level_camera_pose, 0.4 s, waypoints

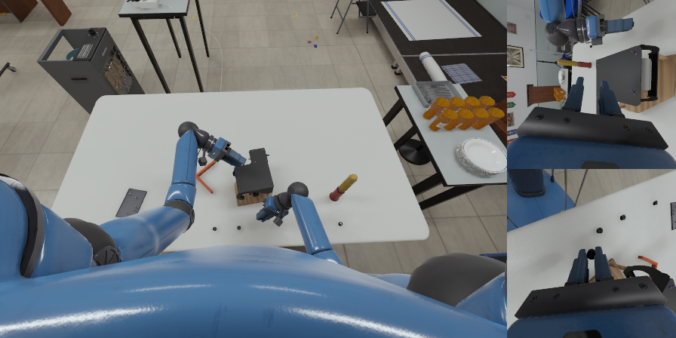R 33 873 225, -56 80 -19, -82 -52 22, 16. L -51 710 399, 82 48 -30, -48 87 8, 30. Base. Camera 977, 0 89 46, 100 0 0
R508718306444580481418448522016 L487678350582548470452587508030 B500500500

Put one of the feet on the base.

R508708310418556489451439562000 L497678341592521467477597496030 B500500501
